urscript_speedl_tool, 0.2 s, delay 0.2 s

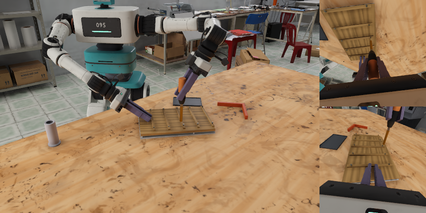R -53 540 956, 81 58 -7, -9 0 -100, 12. L 75 407 897, -49 87 -8, 16 0 -99, 30. Base. Camera 580, 0 45 89, 100 0 0

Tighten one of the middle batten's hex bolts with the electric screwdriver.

speedl(in_tool([0.000, 0.000, 0.000, 0.00, 0.00, 0.00]), a=5) # right
rq_move(231) # right
speedl(in_tool([0.003, 0.001, -0.001, 0.00, 0.00, 0.00]), a=5) # left
rq_move(255) # left
set_base([0.000, 0.000, 0.00])
